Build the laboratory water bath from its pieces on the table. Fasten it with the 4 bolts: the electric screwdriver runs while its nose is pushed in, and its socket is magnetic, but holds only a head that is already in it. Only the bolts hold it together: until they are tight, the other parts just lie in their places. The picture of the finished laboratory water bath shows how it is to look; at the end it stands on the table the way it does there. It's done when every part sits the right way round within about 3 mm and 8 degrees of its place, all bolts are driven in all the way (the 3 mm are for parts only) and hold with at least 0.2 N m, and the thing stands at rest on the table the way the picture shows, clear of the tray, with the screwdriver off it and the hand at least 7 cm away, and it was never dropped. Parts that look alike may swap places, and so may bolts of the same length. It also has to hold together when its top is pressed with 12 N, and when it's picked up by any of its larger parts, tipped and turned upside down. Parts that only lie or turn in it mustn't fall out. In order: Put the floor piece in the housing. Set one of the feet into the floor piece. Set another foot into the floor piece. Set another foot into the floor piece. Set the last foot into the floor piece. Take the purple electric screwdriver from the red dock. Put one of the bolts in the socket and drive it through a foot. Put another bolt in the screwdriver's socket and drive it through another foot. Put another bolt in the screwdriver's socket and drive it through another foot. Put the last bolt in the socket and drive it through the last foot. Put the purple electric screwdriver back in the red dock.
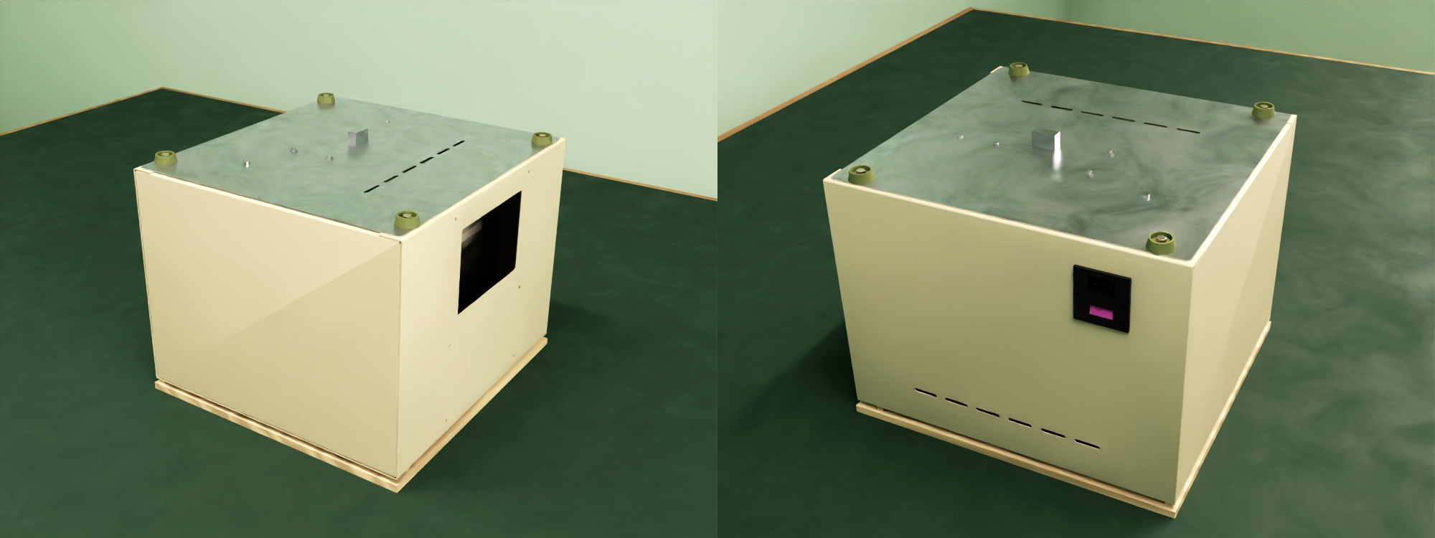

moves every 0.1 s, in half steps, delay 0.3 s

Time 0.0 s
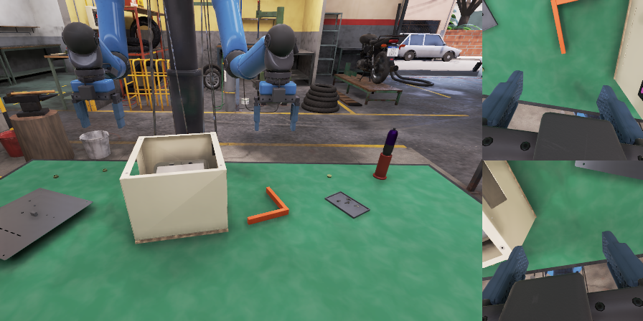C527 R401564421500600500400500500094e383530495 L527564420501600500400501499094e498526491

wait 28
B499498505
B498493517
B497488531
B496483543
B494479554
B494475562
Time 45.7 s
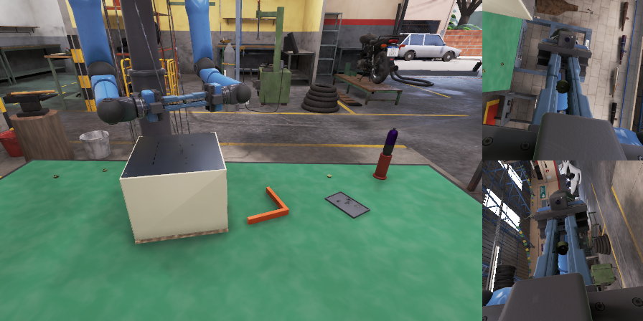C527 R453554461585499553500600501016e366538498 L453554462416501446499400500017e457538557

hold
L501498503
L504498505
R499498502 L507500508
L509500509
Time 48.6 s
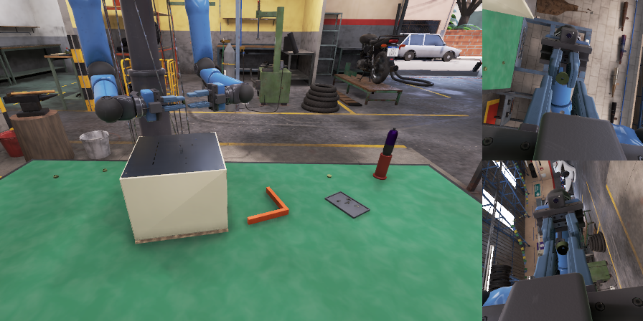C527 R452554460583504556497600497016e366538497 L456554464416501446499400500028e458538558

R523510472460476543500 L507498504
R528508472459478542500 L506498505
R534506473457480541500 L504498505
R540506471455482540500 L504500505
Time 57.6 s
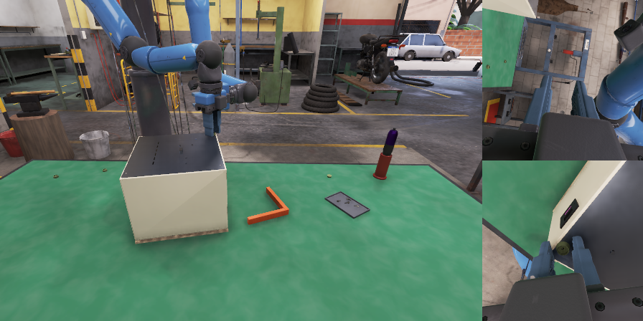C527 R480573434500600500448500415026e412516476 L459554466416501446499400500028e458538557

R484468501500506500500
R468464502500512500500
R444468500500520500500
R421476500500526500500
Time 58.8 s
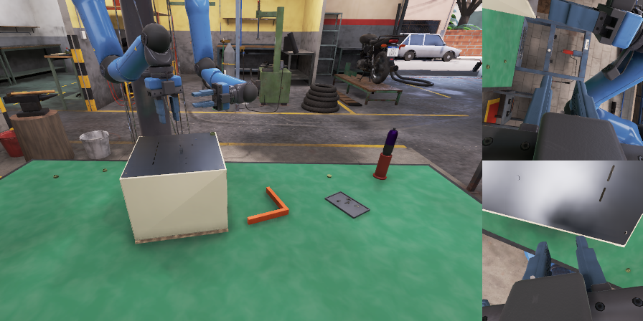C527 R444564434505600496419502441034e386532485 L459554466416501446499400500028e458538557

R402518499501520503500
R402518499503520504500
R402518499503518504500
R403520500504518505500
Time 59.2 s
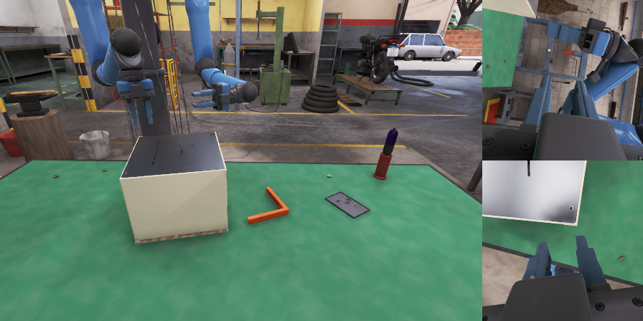C527 R422567434505600494411502455034e373536493 L459554466416501446499400500028e458538557

R403522500504518505500
R403522497504518505500
R400524498504516505500
R400524498504516505500
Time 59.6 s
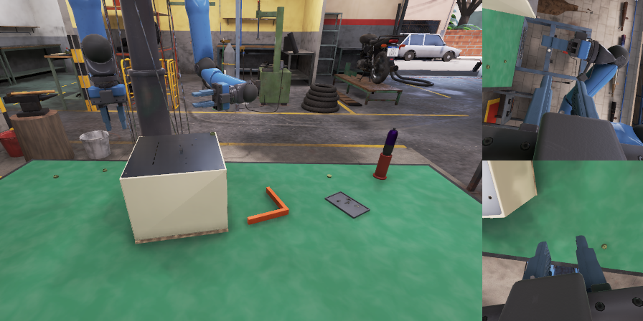C527 R401571434503600497405502469034e364538502 L459554466416501446499400500028e458538557

R401526497503516504500
R403526496501516503500
R405524497500516500500
R405524497500514500500
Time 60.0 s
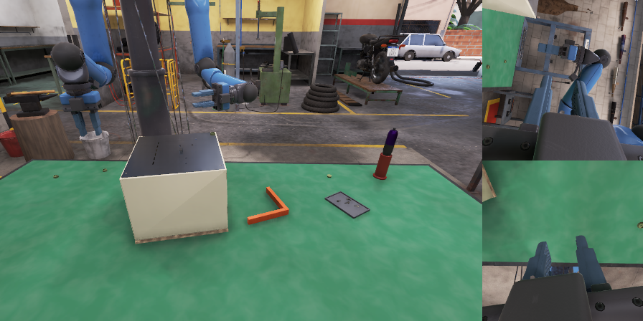C527 R379576434501600500402501481034e361538508 L459554466416501446499400500028e458538557

R405526497501514503500
R405526497501514503500
R404524494499514502500
R405524492499514502500
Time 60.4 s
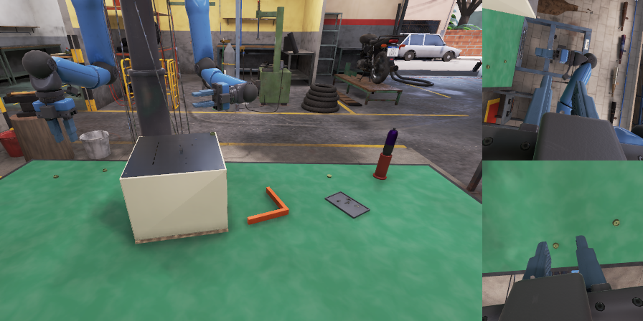C527 R355582433501600501400501494034e361538511 L459554466416501446499400500028e458538557

R406524495499514502500
R406524495499514502500
R403524496501514503500
R402526495501512503500
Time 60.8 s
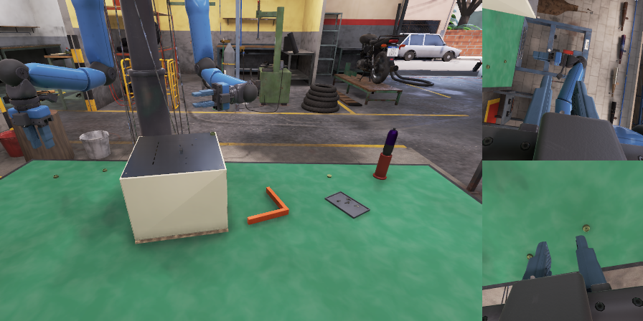C527 R337587432502600500400502504034e361538508 L459554466416501446499400500028e458538557

R402526495499512502500
R402526495499514502500
R403526493501514503500
R403528491501512503500
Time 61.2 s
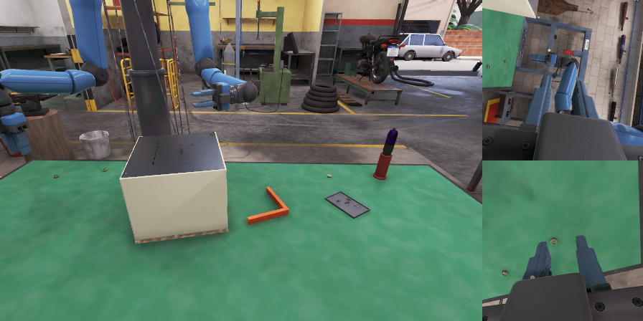C527 R313594432501600500401501515034e355538499 L459554466416501446499400500028e458538557

R403528491499512502500
R407524493499512502500
R412520496499510502500
R425516498499508502500
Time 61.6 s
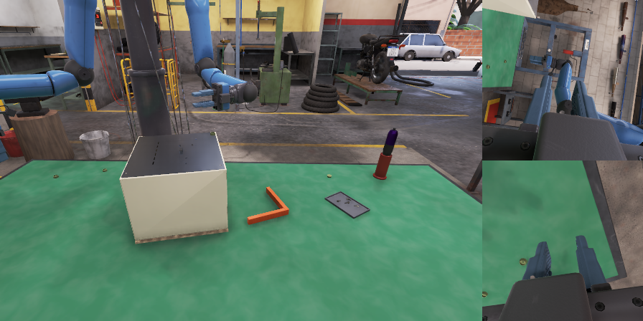C527 R292600431501600500403501526034e345535490 L459554466416501446499400500028e458538557

R449510499502506501500
R471504499502504501500
R487500500
hold
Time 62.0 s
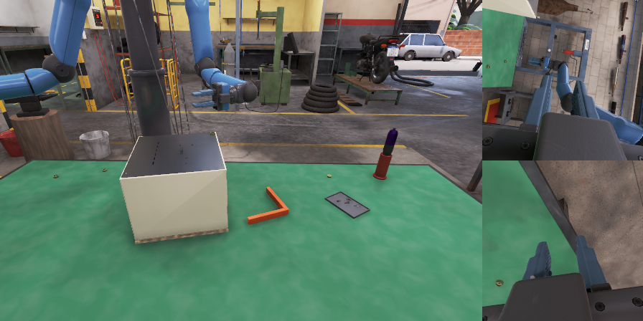C527 R277604430501600500405501532034e336532484 L459554466416501446499400500028e458538557

hold
hold
hold
B501503500
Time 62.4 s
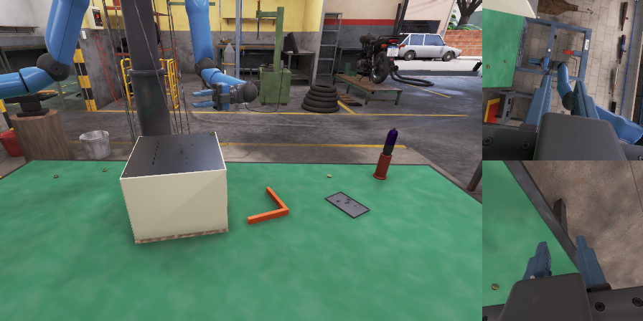C527 R274604430500600500405500533034e333530482 L459554466416501446499400500028e458538557

B504512501
B507525501
R506494501 B511538502
B514547502
B516553503
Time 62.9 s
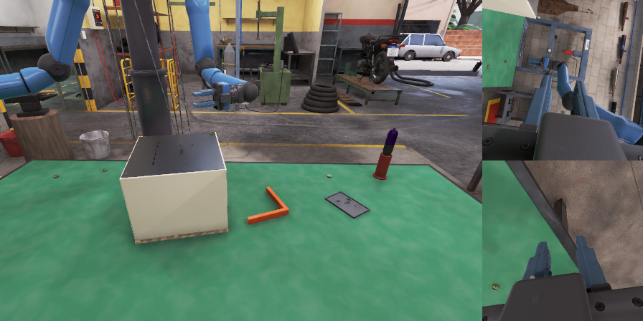C527 R277605431501600501405501532034e338530484 L462554467416502446498400500028e464538559

B517557503
B517557502
B515552502
L496498500 B513546502
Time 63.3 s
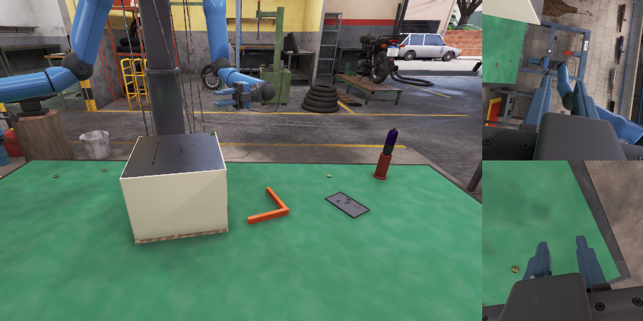C527 R301604436500600500405500532034e362530490 L486554474416501445499400500028e487538566

B511536502
B508525501
B503512501
hold
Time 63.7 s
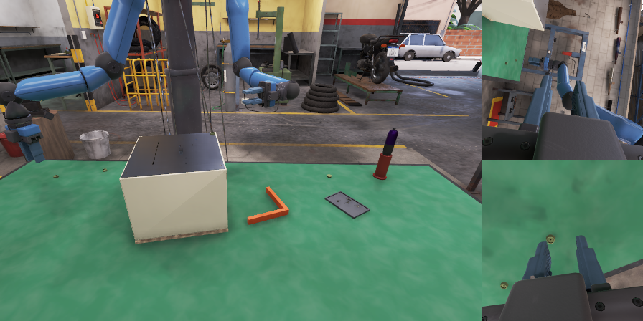C527 R322604442500600500405500531034e379530494 L507554481417501445499400500028e504538572

hold
hold
hold
hold
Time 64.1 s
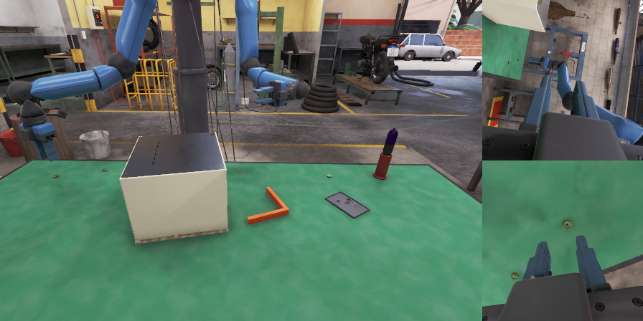C527 R329604444500600500405500531034e386530496 L514555483417501445499400500028e510538574

hold
hold
hold
hold
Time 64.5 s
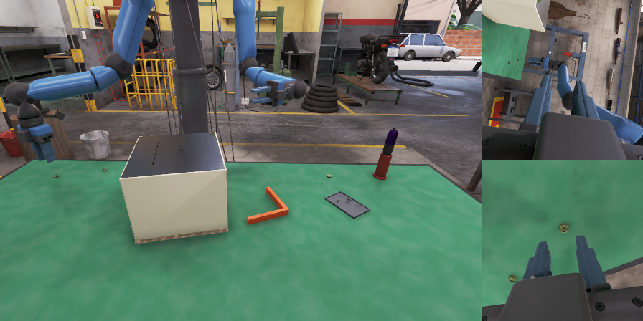C527 R328604443501600500405500531034e386530496 L513554483417501445499400500028e510538574

hold
hold
hold
hold
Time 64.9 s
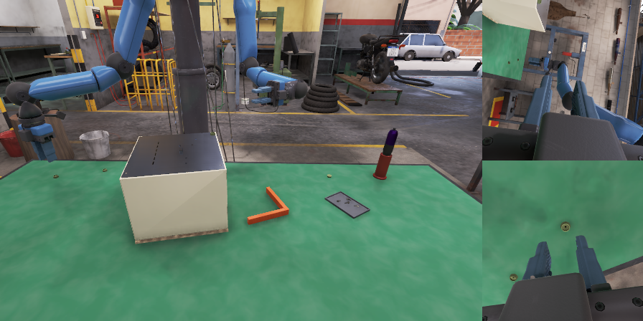C527 R328604443500600500405500531034e386530496 L513554483417501445499400500028e510538574

hold
hold
hold
hold
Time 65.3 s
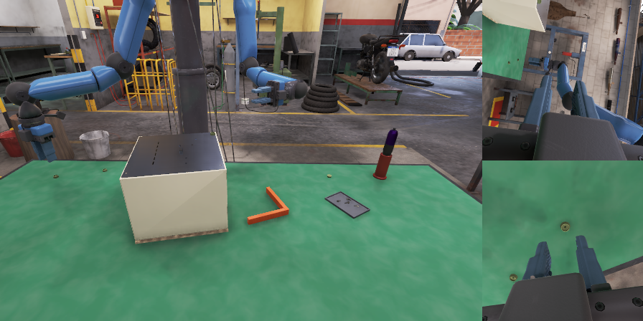C527 R329604443500600500405500531034e386530496 L513554483417501445499400500028e510538574

hold
hold
hold
hold
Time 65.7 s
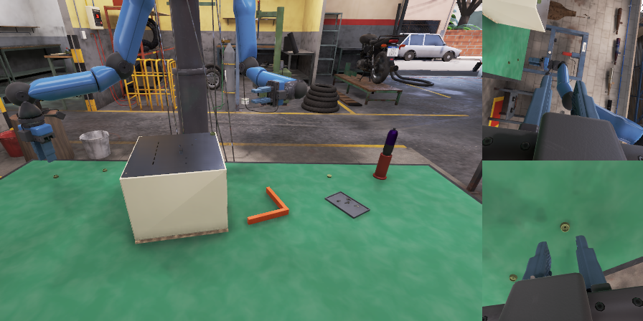C527 R328604443500600500405500531034e386530496 L513554483417501445499400500028e510538574

hold
hold
hold
hold
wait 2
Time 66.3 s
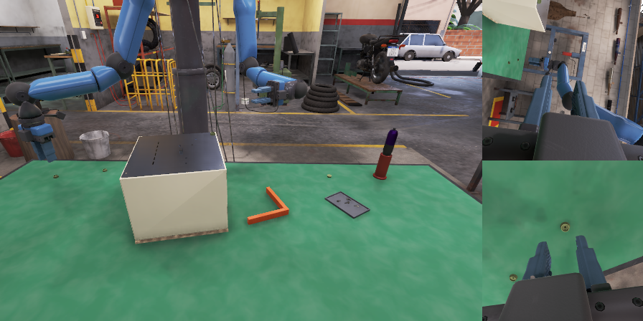C527 R328604443500600500405500531034e386530496 L513554483417501445499400500028e510538574

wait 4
R500504500500500500496
R499514502
R500532504
R498548508500500500497
R498556508
R498556508
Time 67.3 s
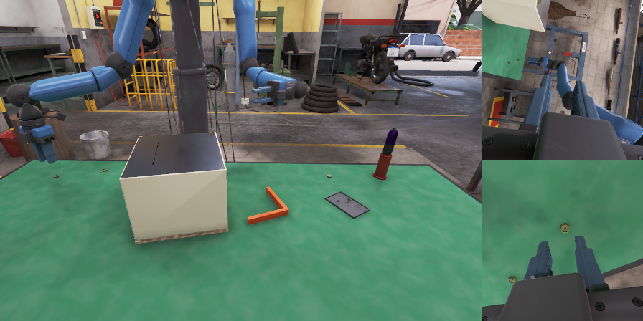C527 R328607444500600500405500531030e385530496 L513554483417501445499400500028e510538574

R498546504
R501532503
R501518503
R500508500
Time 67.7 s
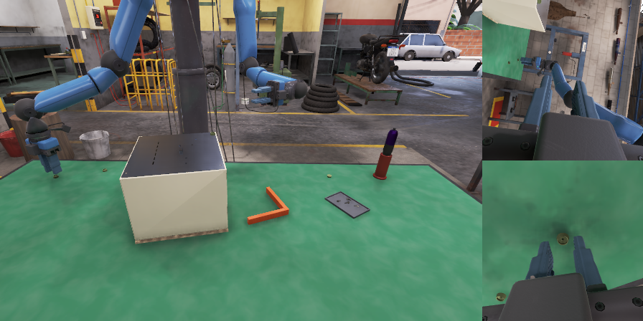C527 R328619445501600501405501531028e383528494 L513554483417501445499400500028e510538574

R500502500
hold
R500500500500500500496
hold
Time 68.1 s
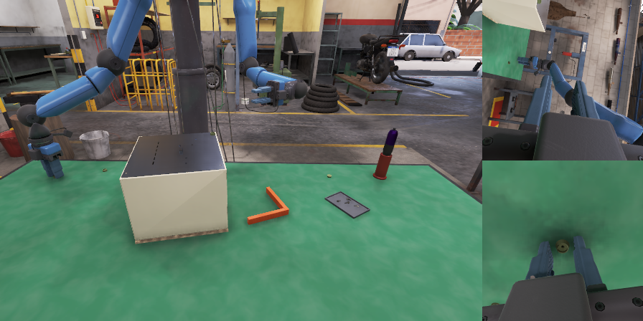C527 R328623445501600500405500531028e380527492 L513554483417501445499400500028e510538574

R500500500
R500500500500500500496
hold
R500498500500500500496
hold
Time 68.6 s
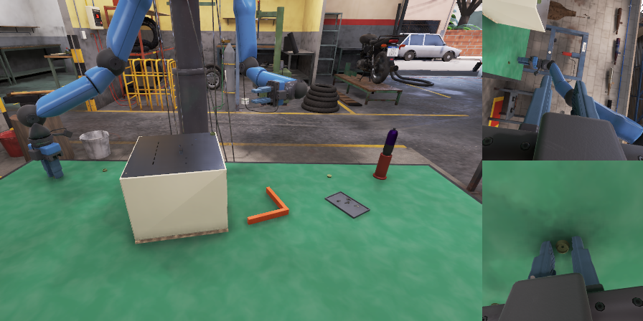C527 R328623445501600501405500531020e380527492 L513554483417501445499400500028e510538574

R500500500500500500496
hold
R500500500500500500496
hold
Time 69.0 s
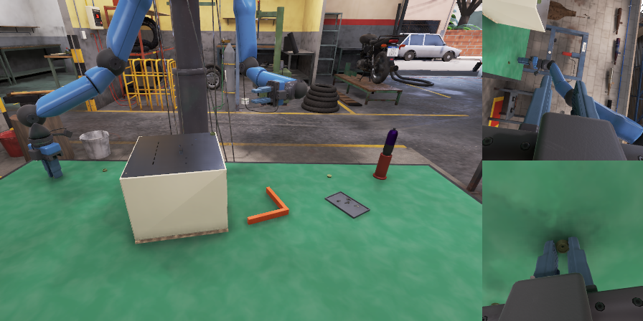C527 R328623445501600501405500531015e380527492 L513554483417501445499400500028e510538574

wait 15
R500494500
R503486499
R510476494
R521466486500498500500
R537460476500494500500
R553458466500492500500
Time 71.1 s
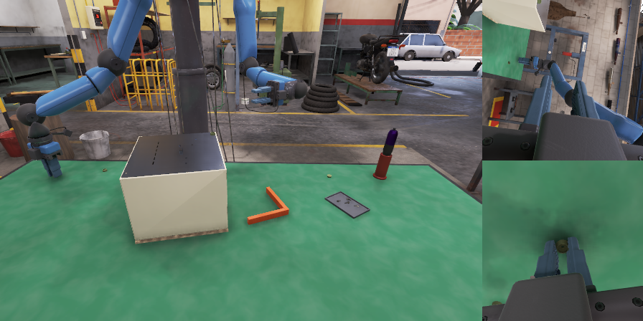C527 R328621445501600501405500531015e381527493 L513554483417501445499400500028e510538574

R566458459500492500500
R573460454500492500500
R575462450501492498500
R575462450499490497500
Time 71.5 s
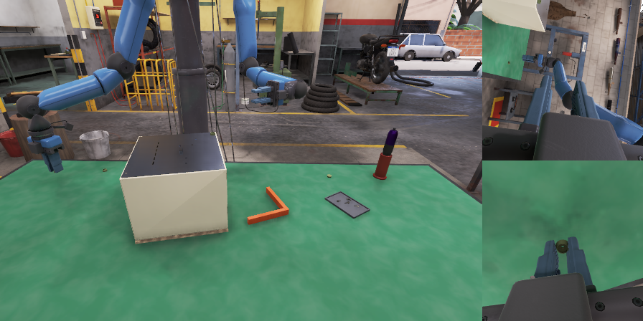C527 R336613440500600501404500527015e388531495 L513554483417501445499400500028e510538574

R575462450498490499500
R575464450500492500500
R576462449501492498500
R575460446499490497500
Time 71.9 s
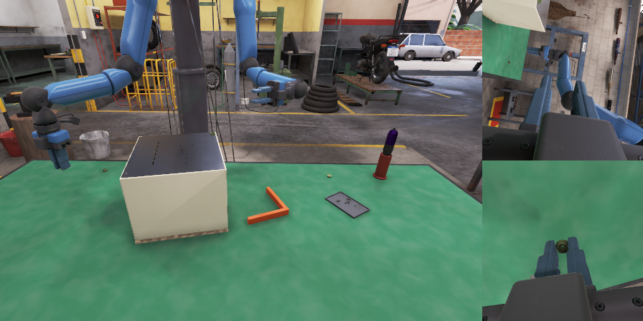C527 R354603428500600500402500520015e397533494 L513554483417501445499400500028e510538574

R573460445498490499500
R573462450500490500500
R572462451500492500500
R575460450501492498500
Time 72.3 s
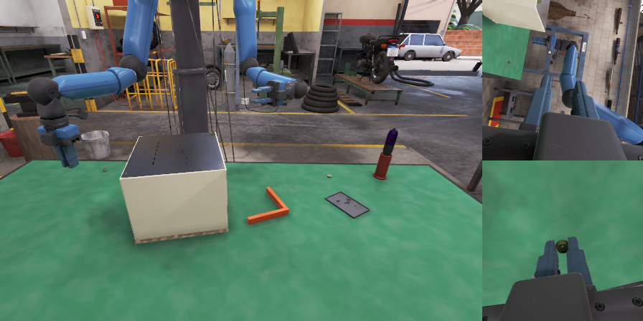C527 R369595418500600500401500514015e400532491 L513554483417501445499400500028e510538574

R577462450501490498500
R574462448498490499500
R573462450498492499500
R572462451501492498500
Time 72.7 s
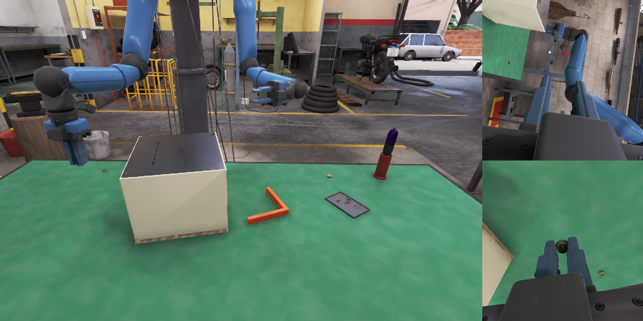C527 R385587406500600501400500507015e404529484 L513554483417501445499400500028e510538574

R572460451500490500500
R572458451500490500500
R574460452500490500500
R575462453498492499500
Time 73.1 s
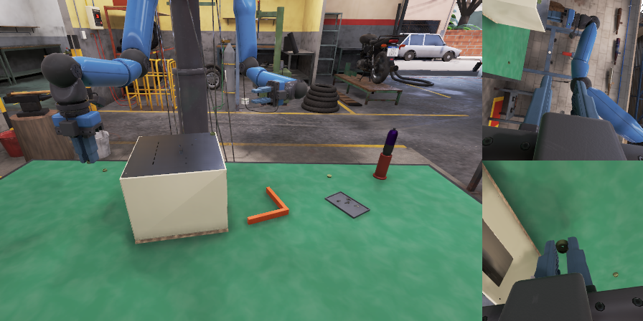C527 R402579395500600500400500500015e409525474 L513554483417501445499400500028e510538574

R575460453498492499500
R572456451501490498500
R569460452501490498500
R564466454498492499500
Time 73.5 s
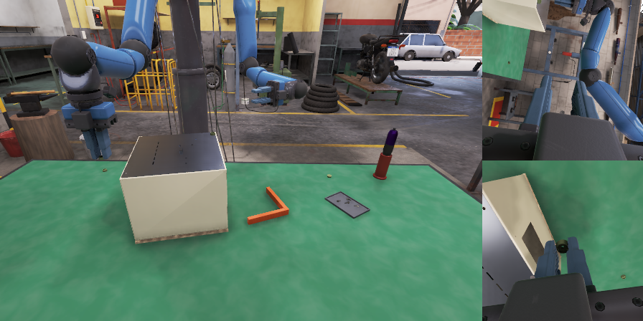C527 R420569383500600500400500492015e418515461 L513554483417501445499400500028e510538574

R549474465498494499500
R531482478500496500500
R518490491
hold
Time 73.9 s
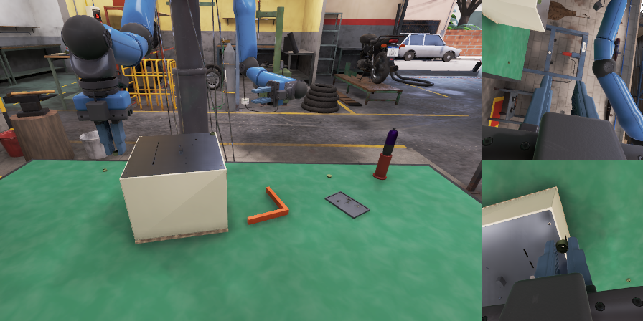C527 R435561372500600500401500485015e424503451 L513554483417501445499400500028e510538574

hold
hold
hold
hold
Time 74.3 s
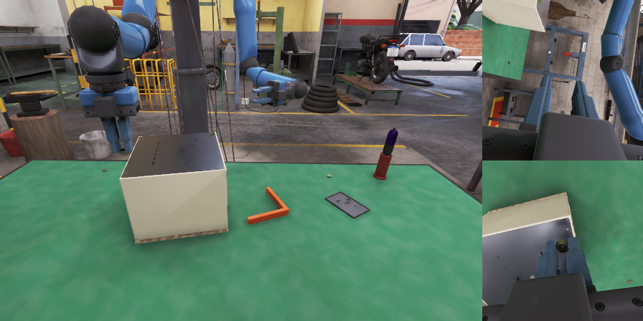C527 R438559370500600501401500484015e425501449 L513554483417501445499400500028e510538574

R500498500
hold
hold
hold
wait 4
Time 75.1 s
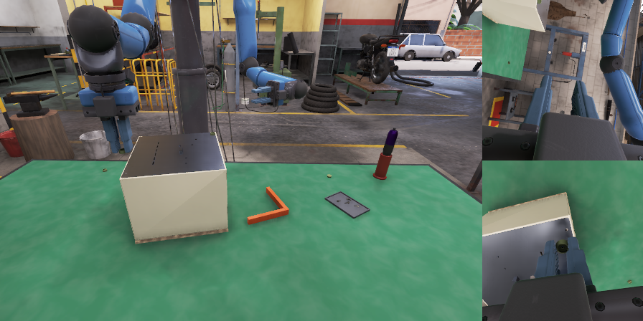C527 R438559370500600501401500484015e425501449 L513554483417501445499400500028e510538574

R500500500
R499508502
R496516503
R495530506
R492538507
R493540505
R496536503
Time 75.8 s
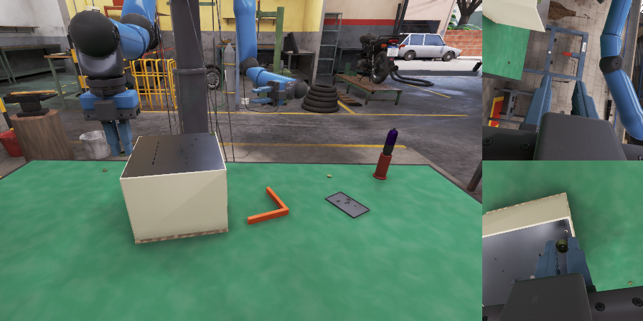C527 R438562371500600501401500484015e425501449 L513554483417501445499400500028e510538574

R498528504
R499516502
R500510500
R500506500
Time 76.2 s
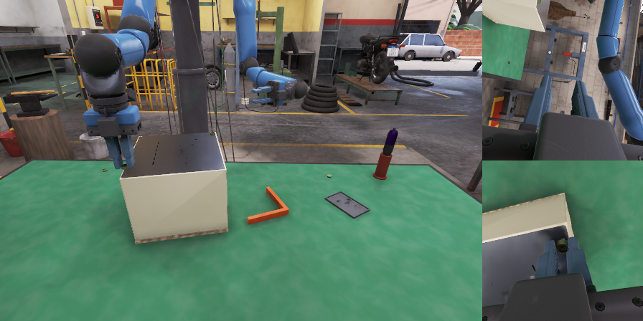C527 R437571372500600501401500484015e425502450 L513554483417501445499400500028e510538574

hold
hold
hold
hold
